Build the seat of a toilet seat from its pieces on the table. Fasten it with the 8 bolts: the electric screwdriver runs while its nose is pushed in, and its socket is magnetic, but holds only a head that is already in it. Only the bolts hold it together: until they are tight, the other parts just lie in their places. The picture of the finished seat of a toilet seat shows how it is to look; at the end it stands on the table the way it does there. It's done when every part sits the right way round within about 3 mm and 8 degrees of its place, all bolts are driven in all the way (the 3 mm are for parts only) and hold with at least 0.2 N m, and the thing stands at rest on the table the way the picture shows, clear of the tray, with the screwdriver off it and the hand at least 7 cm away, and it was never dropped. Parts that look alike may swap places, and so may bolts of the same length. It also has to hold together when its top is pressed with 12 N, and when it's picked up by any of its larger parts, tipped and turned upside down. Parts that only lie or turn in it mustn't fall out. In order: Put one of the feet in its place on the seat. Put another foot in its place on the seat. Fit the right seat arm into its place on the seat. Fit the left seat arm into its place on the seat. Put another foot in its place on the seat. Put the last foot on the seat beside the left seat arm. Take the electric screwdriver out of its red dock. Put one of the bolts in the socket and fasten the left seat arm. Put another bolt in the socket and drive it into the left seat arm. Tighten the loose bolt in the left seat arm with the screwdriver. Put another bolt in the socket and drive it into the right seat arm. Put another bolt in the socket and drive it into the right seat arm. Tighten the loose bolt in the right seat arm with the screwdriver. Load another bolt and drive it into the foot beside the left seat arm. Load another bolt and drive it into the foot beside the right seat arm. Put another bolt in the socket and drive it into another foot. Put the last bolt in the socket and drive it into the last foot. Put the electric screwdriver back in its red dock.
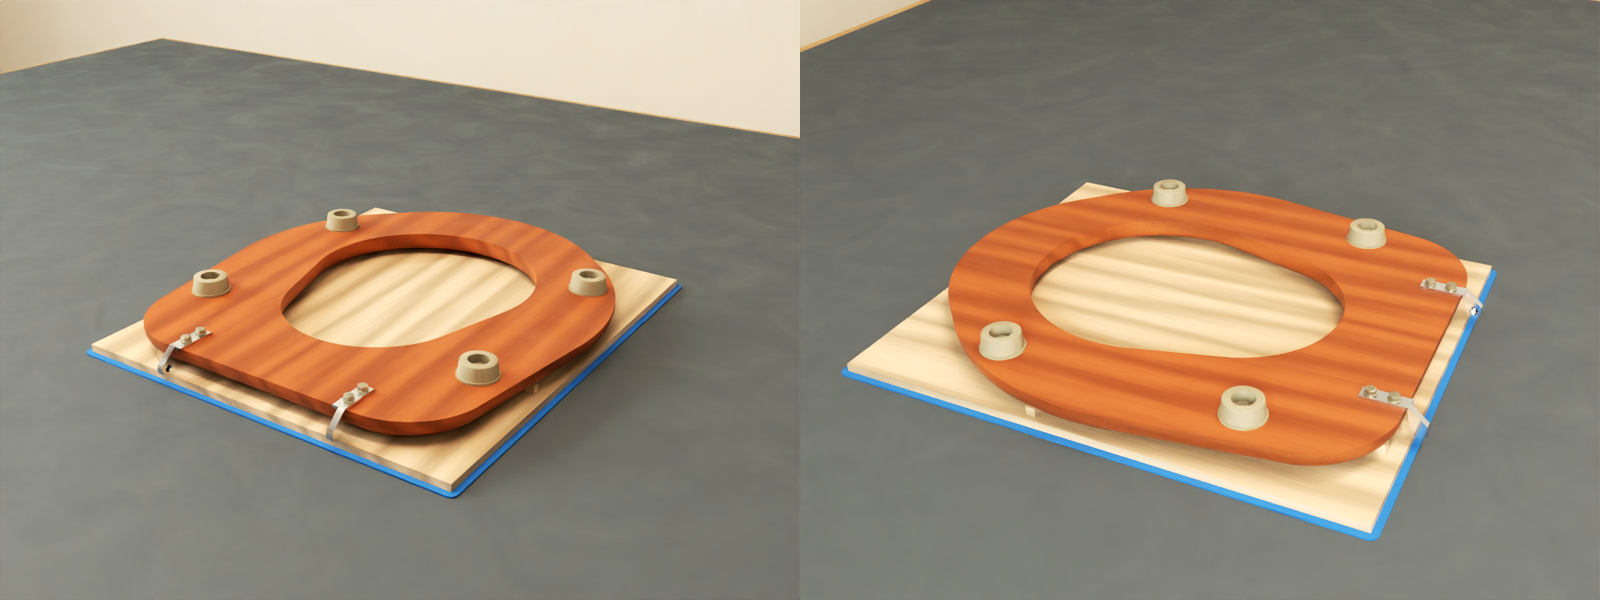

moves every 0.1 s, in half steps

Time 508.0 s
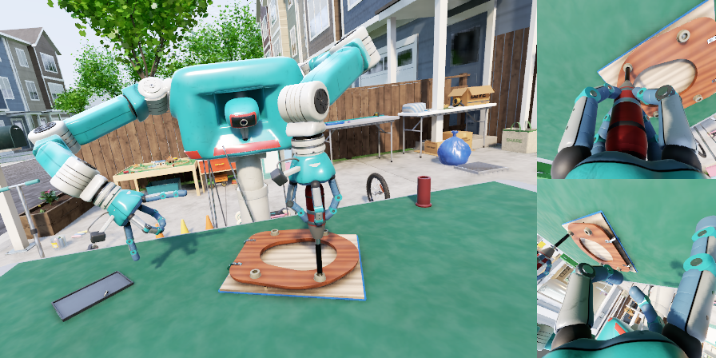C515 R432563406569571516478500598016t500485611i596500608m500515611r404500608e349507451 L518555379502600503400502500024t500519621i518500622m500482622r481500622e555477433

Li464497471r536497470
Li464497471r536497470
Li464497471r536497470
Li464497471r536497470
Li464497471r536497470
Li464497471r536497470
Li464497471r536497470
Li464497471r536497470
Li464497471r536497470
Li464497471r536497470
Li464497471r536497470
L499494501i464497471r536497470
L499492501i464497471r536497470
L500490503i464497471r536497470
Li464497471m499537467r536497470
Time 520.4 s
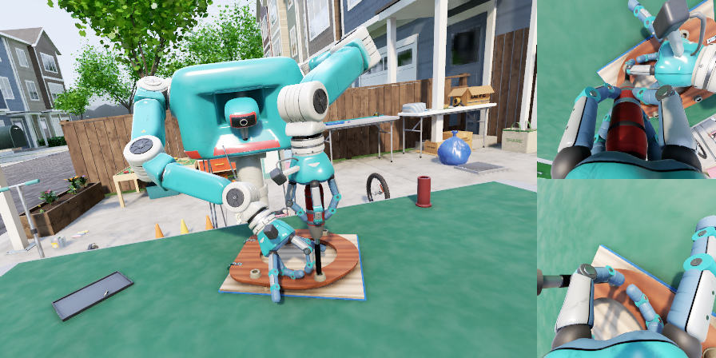C515 R511587379556572459441569542009t500487611i596500608m500510610r404500608e420524432 L518555380502600503400502500024t500519621i518500622m500482622r481500622e556477433

Rm500525510
Rm500525509
R497516503 L500492500
R497510503m500525509 L500484500
R493498504m500525508 L501474499
R485480508 L500466500
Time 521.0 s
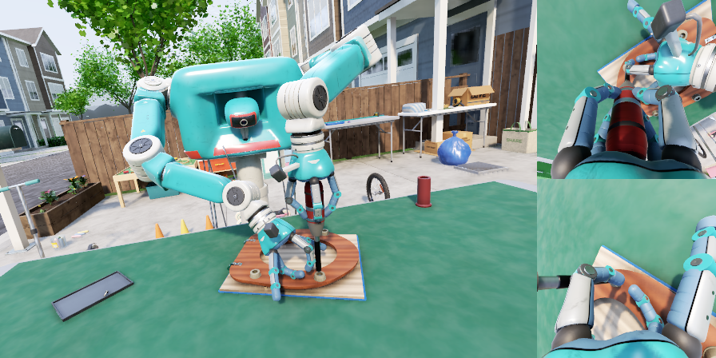C515 R511586378556572459441569542012t500487611i596500608m500513613r404500608e419524431 L518553380502600503400502500024t500519621i518500622m500482622r481500622e556475433

R475466509e459492489 L499464501
R472458512m500512502 L499470501
R476460511499500499500m500490497 L499482501
R485476508m500482494
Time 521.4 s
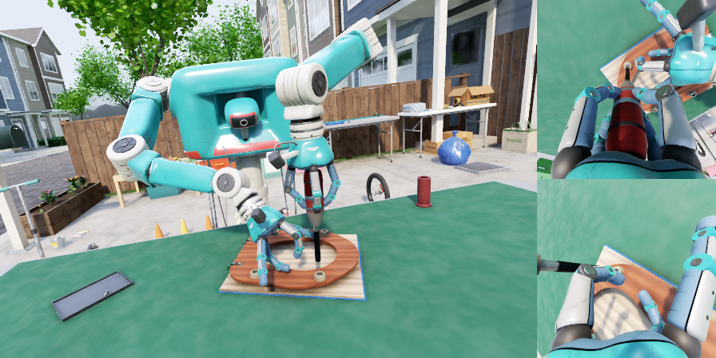C515 R505578381556572459442569543032t500487611i596500608m500532618r404500608e410522429 L518548380502600503400502500024t500519621i518500622m500482622r481500622e557472434

R492486503m500481493
R496492502
Rm500494497
hold
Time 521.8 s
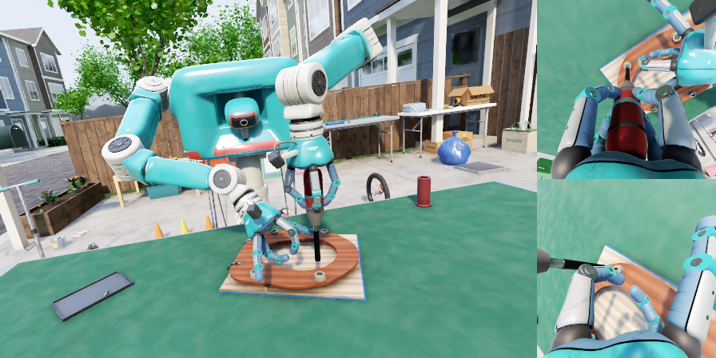C515 R504577381556572459442569543013t500487611i596500608m500514612r404500608e408522429 L518547380502600503400502500024t500519621i518500622m500482622r481500622e557472434

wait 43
Lm499536470
Lm499536470
Lm499536470
Lm499536470
Lm499536470
Lm499536470
Lm499536470
Lm499536470
Lm499536470
Lm499536470
Lm499536470
Lm499536470
Lm499536470
Lm499536470
Lm499536470
R489496503499496504500 Lm499536470
